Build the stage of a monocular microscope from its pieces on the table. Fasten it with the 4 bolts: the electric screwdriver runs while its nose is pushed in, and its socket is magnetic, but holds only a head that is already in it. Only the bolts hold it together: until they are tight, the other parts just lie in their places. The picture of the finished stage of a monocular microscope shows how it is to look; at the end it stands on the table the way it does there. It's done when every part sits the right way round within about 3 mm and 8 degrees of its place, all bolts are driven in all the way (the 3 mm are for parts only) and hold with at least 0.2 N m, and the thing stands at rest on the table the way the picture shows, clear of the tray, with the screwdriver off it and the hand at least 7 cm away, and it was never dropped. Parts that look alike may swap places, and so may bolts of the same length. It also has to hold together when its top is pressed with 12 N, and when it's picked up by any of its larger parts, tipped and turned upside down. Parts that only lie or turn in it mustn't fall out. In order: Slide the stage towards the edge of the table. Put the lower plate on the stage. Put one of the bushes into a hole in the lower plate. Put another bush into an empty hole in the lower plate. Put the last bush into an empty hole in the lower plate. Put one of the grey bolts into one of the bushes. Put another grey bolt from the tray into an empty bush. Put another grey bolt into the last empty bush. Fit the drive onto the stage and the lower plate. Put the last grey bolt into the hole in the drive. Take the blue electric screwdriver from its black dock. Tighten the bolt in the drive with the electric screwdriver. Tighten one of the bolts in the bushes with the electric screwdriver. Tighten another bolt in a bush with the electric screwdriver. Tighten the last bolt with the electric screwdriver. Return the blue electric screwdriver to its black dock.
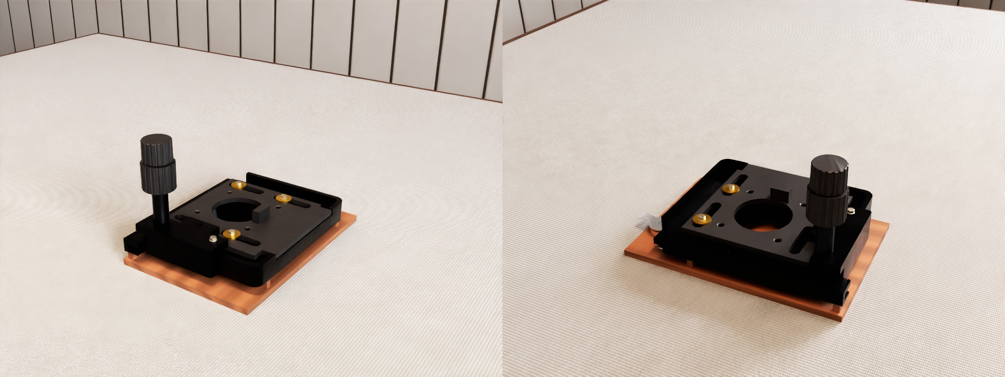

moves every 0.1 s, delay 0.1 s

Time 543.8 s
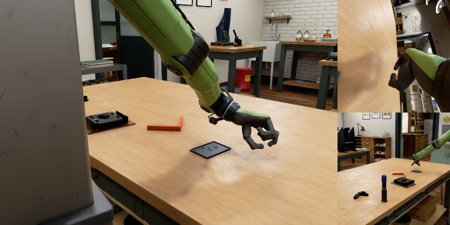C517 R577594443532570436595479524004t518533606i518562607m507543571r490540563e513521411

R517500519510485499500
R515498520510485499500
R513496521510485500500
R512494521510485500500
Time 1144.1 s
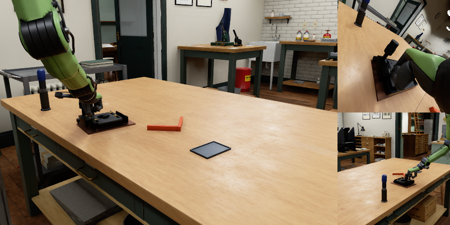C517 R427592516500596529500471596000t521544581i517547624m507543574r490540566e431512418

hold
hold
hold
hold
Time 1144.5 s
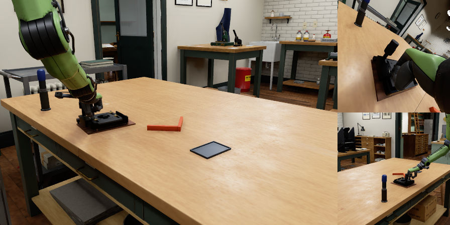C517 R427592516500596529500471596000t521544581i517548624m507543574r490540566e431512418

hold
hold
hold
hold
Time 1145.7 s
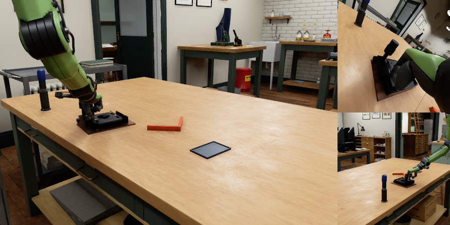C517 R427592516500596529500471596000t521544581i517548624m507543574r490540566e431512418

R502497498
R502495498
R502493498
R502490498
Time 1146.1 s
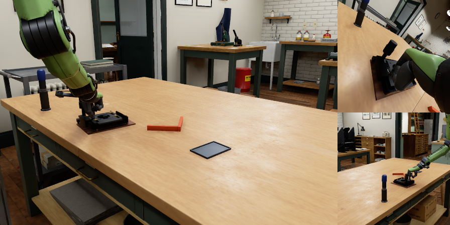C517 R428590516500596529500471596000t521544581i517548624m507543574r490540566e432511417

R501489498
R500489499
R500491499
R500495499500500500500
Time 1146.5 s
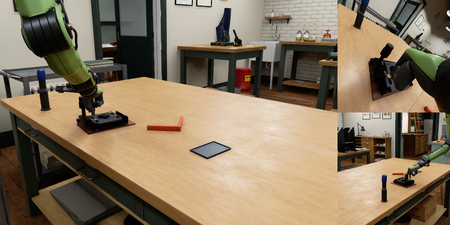C517 R429585515500596528500472596000t521544581i517548624m507543574r490540566e435510414

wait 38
Rt500500501i499502501
Rt499500512i498514503
Rt497486535i497533504
Rt495459542i498544501
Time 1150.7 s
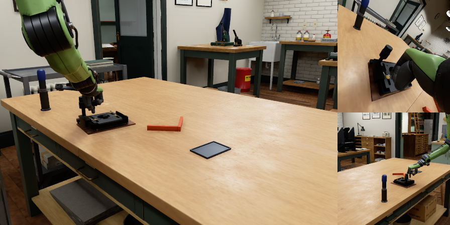C517 R429585515500596529500471596000t520543595i516559627m507543574r490540566e435509414

Rt496447529i500544497
Rt498461510i501531495
Rt499479499
Rt499492498i500507498
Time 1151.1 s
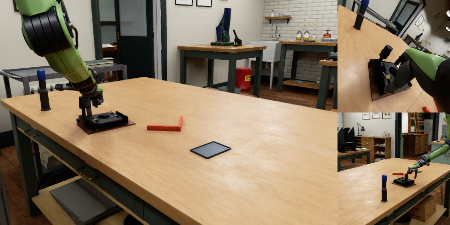C517 R429585515500596529500471596063t516494625i515601625m507543574r490540566e435509414

hold
hold
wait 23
Rt500501500i500499500
R501493501t500509501i499491501
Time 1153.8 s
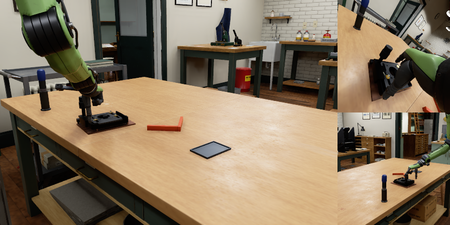C517 R429585515500596529500471596071t515489623i515605624m507543574r490540566e435509414

R503483502t500513501i499488501
R503469502t500514499i500484496
R503457500500499500500t500512493i500486490
R501456499t500512486i501486483
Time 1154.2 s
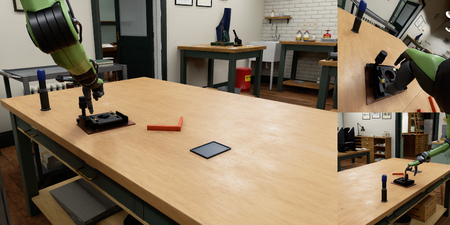C517 R430572516500596529500471596045t515505622i515586621m507543574r490540566e441506411

R499463498500499500500t501511485i501489487
R497474499t501510489i502490493
R497484499t502512494i502490498
R498492499t502514498i502488500
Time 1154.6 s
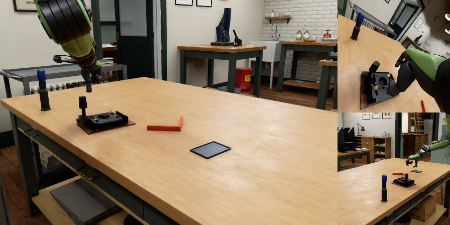C517 R429561515500596528499472596024t516519607i517572608m507543574r490540566e447502408

Rt501511499i501489500
Ri500495500
Ri500497500
Rt500502500
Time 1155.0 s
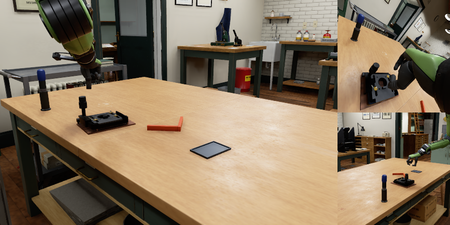C517 R429560515499596528499472596007t517530606i518562608m507543574r490540566e448502408

Rt500495499i501497499m500500499r500500499
Rt500496499m500500498r500501498
Rt500497499m500500497r500500497
Ri500499500r500500498
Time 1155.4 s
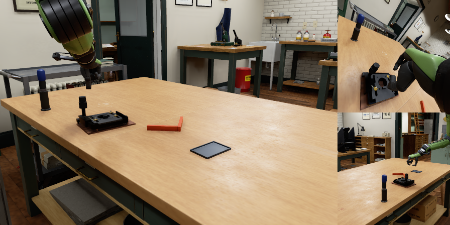C517 R429560515499596529499471596010t517527606i519560607m507543572r490541564e448502408

R499500501t500501500 B502500504
R494500502501499499500r500501499 B506500516
R487500506501498499500 B512500533
R479500510502498498500m500500499 B518501548
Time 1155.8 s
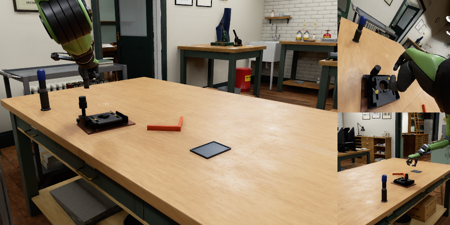C517 R419559523498595530491470595008t517528606i519559607m507543571r490541562e445503415

R475501512501497497500 B523501560
R475501510501497497500 B526502567
R479500505501498498500 B528502572
R486500501 B528502571
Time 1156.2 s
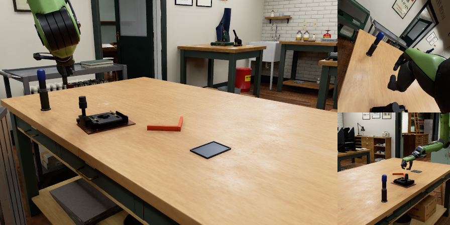C517 R388560542495595531470469590008t517528606i519559607m507543570r490541562e429509439

B526502567
R502500499500500500500 B523501560
R509499498 B519501549
R516499498499502501500 B514501535
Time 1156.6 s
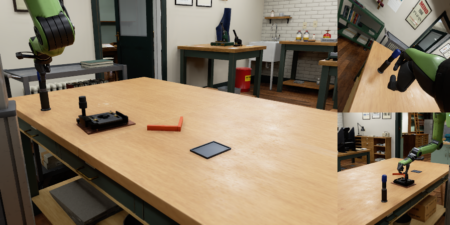C517 R362560554489595529454469583008t517528606i519559607m507543570r490541562e422509460

R522499498499503502500 B508500519
R527499499498503502500
R526499500498503502500
R519499500498502501500
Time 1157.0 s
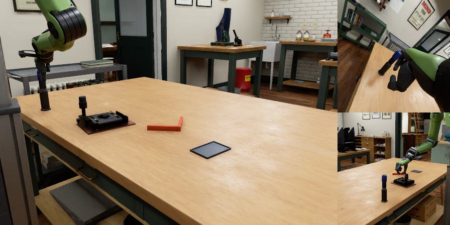C517 R368560555487596526456471585008t517528606i519559607m507543570r490541562e431503467

R509500501
R502500502
hold
R501500500
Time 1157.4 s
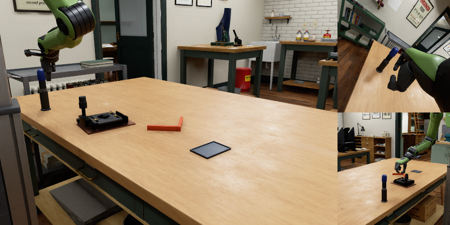C517 R370560555487596526457471585008t517528606i519559607m507543570r490541562e434502468

R501500500
hold
hold
hold
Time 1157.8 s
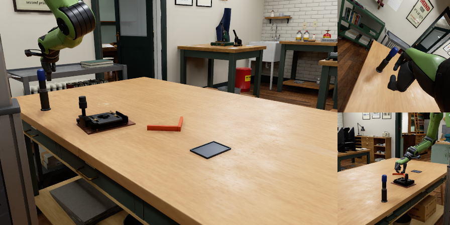C517 R371560555487596526457471585008t517528606i519559607m507543570r490541562e434502468

hold
hold
hold
hold
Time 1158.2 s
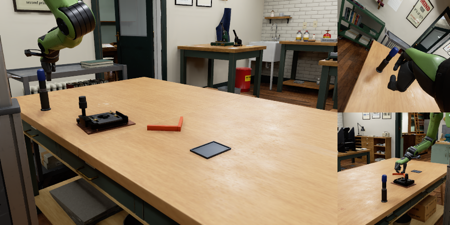C517 R371560555487596526457471585008t517528606i519559607m507543570r490541562e434502468

hold
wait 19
R502500494500499500500
R506501485500497501500
R510500472499495501500
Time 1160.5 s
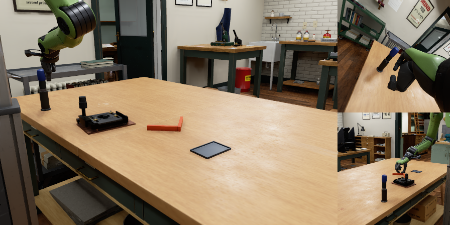C517 R372560553486596525455471585008t517528606i519559607m507543570r490541562e436500466

R513498460498493502500
R515497454497491503500
R515497453497491503500
R515496453495491503500
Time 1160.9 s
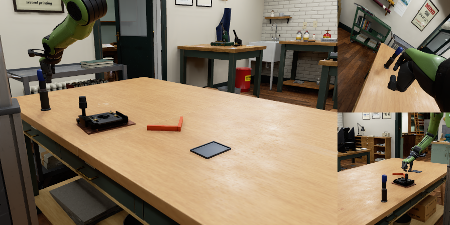C517 R377559534481596520446472580008t517528606i519559607m507543570r490541562e448489459

R516497453494492504500
R518498454493493504500
R520499455492493503500
R526507464491496502500
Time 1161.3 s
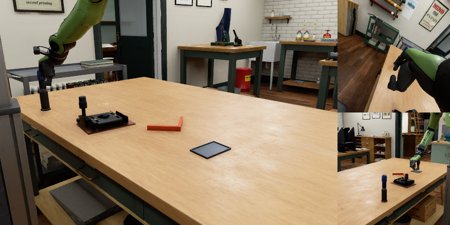C517 R386558512474596506438478576008t517528606i519559607m507543570r490541562e458474455

R533518477491500500500
R538526489493504500500
R540529494495506500500
R539528490495506502500
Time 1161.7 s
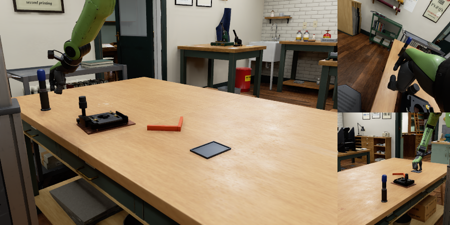C517 R400568507474596499442485580008t517528606i519559607m507543570r490541562e461469456

R538523481495507504500
R538516473494507506500
R537510469493508508500
R533509476492510508500
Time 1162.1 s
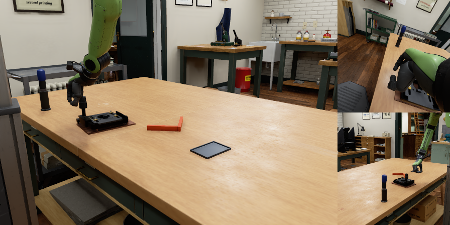C517 R416575497465593494452488587008t517528606i519559607m507543570r490541562e460469453

R527512488492512506500
R518516506493514504500
R511520522494516502500
R504523534495517500500
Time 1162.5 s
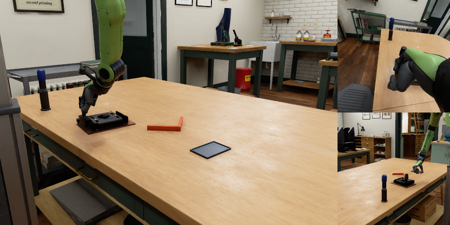C517 R424582498456590493472494596008t517528606i519559607m507543570r490541562e457474453

R499523541496516498500
R497520539497514498500
R497516533498512498500
R497511523499508498500
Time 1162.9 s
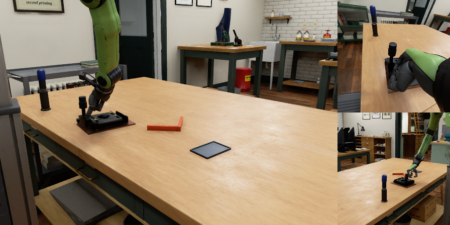C517 R424590514457590497492499600008t517528606i519559607m507543570r490541562e452483458

R498507515499505499500
R499504508
hold
hold
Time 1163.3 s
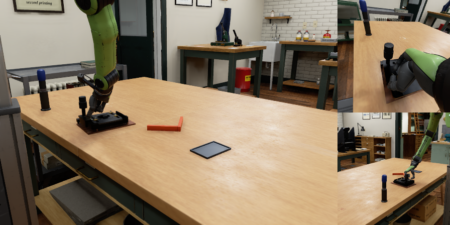C517 R423591518457590499497500600008t517528606i519559607m507543570r490541562e451485459

R500500500500500500500
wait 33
R499501500
R498502499501499499500
R498502499
R499503500
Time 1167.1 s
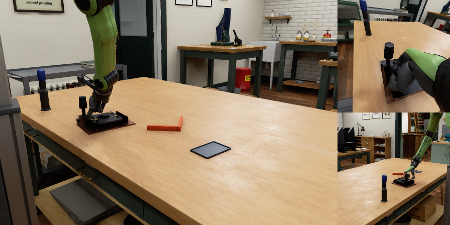C517 R423592518458591499496499600008t517528606i519559607m507543570r490541562e450486459

R499503500
R499503500500501500500
R500503500
hold
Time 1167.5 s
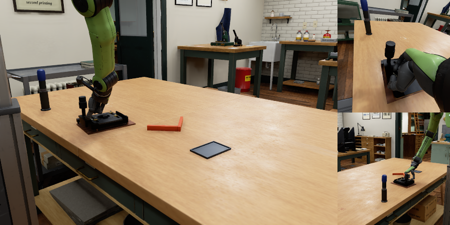C517 R423593518458591500497499600008t517528606i519559607m507543570r490541562e449487459

R500501499
hold
R499501500
hold
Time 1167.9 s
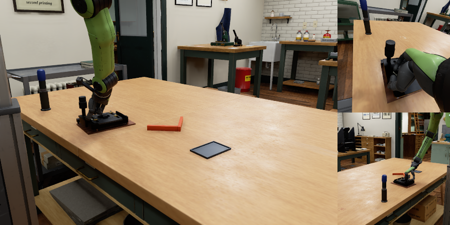C517 R423594518458591500497499600008t517528606i519559607m507543570r490541562e449488459

R500500500
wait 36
Rt500502500i500499499r500500499
Rt500503500i500498499m500500497r500500497
Rt500502500i500497499
Rt500502499i500497499m500500497r500501497
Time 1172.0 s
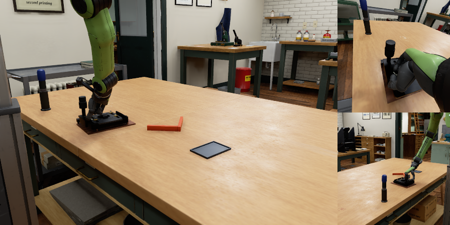C517 R423594518458591500497499600005t517530606i519557606m507543568r490541560e449488459

Rt500502499m500500497r500501497
Ri500499500m500500497
Rr500501498
Rt500501500m500501498
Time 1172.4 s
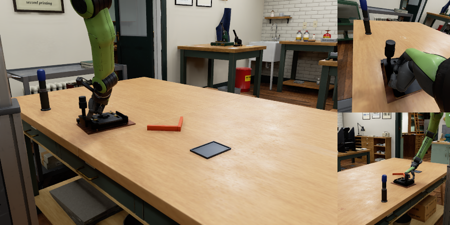C517 R423594518458591500497499600002t518533605i519555606m507544564r490543557e449488459

Rt500501502i499504502m499500510r500498509
Rt500502501
Rt500501501r500498507
Rm500500502r500500503
Rm500500501r500500501
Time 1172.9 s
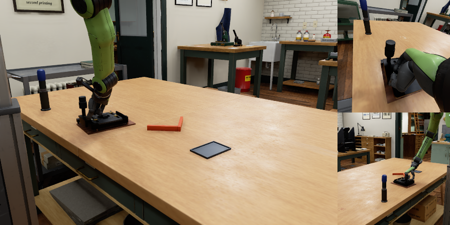C517 R423594518458591500497499600002t517534606i518560608m506543574r490540566e449488459

hold
hold
Rm500501500
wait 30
R499501500
hold
R500501500500501499500
R500501500
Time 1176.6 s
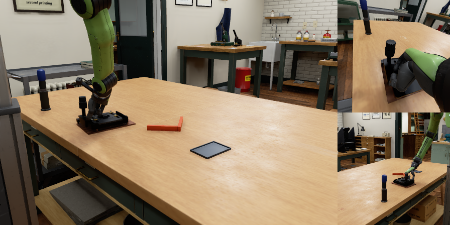C517 R423594518459591500498499600003t518534606i518560608m506544574r490540566e448488459

hold
R500501500500500500500
hold
R500500500
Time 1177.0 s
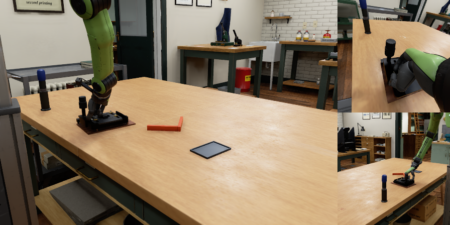C517 R423595518459591500498499600003t518534606i518560608m506544574r490540566e448488459

hold
hold
hold
hold
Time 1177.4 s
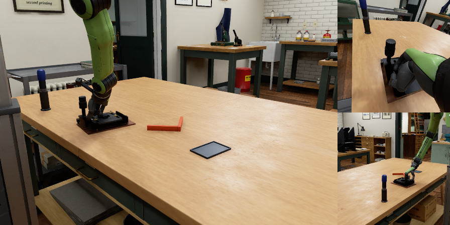C517 R423595518459591500498499600003t518534606i518560608m506544574r490540566e448488459

hold
hold
hold
hold
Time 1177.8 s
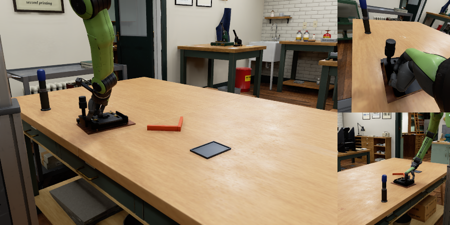C517 R423595518459591500498499600003t518534606i518560608m506544574r490540566e448488459

hold
hold
hold
hold
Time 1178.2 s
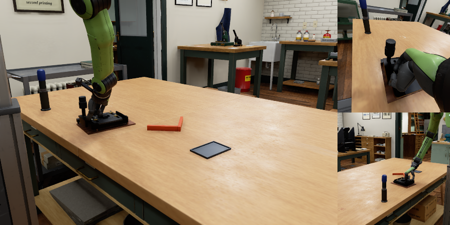C517 R423595518459591500498499600003t518534606i518560608m506544574r490540566e448488459

hold
hold
hold
hold
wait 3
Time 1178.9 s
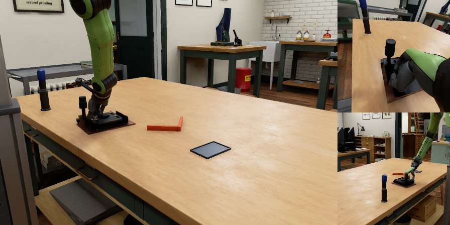C517 R423595518459591500498499600003t518534606i518560608m506544574r490540566e448488459

hold
hold
hold
hold
hold
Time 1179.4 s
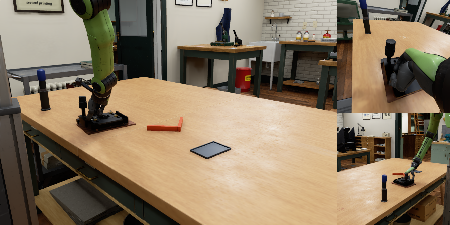C517 R423595518459591500498499600003t518534606i518560608m506544574r490540566e448488459

hold
hold
hold
hold
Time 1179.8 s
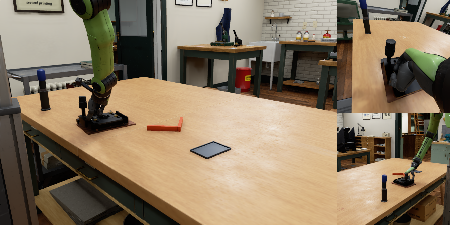C517 R423595518459591500498499600003t518534606i518560608m506544574r490540566e448488459

hold
hold
hold
hold
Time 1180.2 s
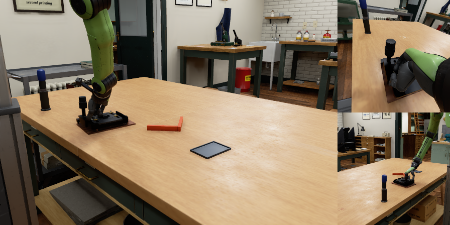C517 R423595518459591500498499600003t518534606i518560608m506544574r490540566e448488459

hold
hold
hold
hold
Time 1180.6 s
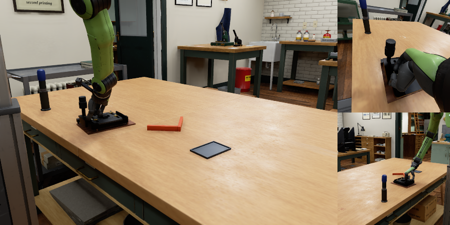C517 R423595518459591500498499600003t518534606i518560608m506544574r490540566e448488459

hold
hold
hold
hold
